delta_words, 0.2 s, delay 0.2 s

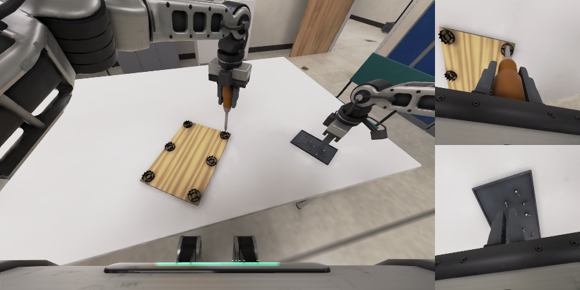R 397 423 336, 0 100 0, -76 0 -65, 7. L 33 293 411, -1 100 -1, 92 0 -39, 37. Base. Head 0 52. Camera 457, 0 79 62, 100 0 0

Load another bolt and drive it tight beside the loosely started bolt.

R down 3 near 1 open 1 L down 1 near 2 close 10 E500499
